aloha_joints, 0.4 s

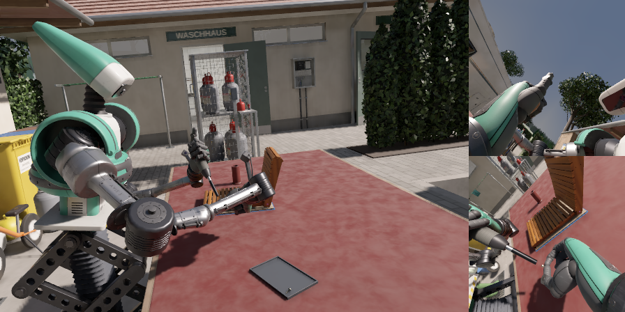R joints 57 42 -55 88 118 -80 12, 416 -57 101, -83 42 -37, 54 76 -36, 0, tips 17 39 106, 19 51 108, 7 45 63, -10 43 56, -22 42 51. L joints 1 12 -14 120 140 -61 -20, 324 16 287, -52 -74 43, -79 22 -58, 0, tips 66 -95 79, 22 -45 78, 5 -40 76, -11 -37 74, -29 -43 76. Torso joints 198. Base. Camera 358 -1040 481, 12 97 -22, 99 -14 -9
[0.015, 0.206, -0.252, 2.092, 2.450, -1.066, -0.342, 0.00, 0.066, -0.095, 0.079, 0.022, -0.045, 0.078, 0.005, -0.040, 0.076, -0.011, -0.037, 0.074, -0.029, -0.043, 0.076, 0.995, 0.731, -0.957, 1.542, 2.057, -1.392, 0.214, 0.00, 0.017, 0.039, 0.106, 0.019, 0.051, 0.108, 0.007, 0.045, 0.063, -0.010, 0.043, 0.056, -0.022, 0.042, 0.051, 0.198, 0.000, 0.000, 0.000]

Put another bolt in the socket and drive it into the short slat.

[0.017, 0.206, -0.252, 2.093, 2.449, -1.067, -0.344, 0.00, 0.065, -0.095, 0.079, 0.022, -0.046, 0.075, 0.005, -0.042, 0.071, -0.011, -0.037, 0.069, -0.029, -0.043, 0.075, 0.848, 0.873, -0.873, 1.752, 2.035, -1.124, 0.204, 0.00, 0.021, 0.057, 0.094, 0.023, 0.034, 0.095, 0.007, 0.045, 0.063, -0.010, 0.043, 0.056, -0.021, 0.042, 0.051, 0.198, 0.000, 0.000, 0.000]
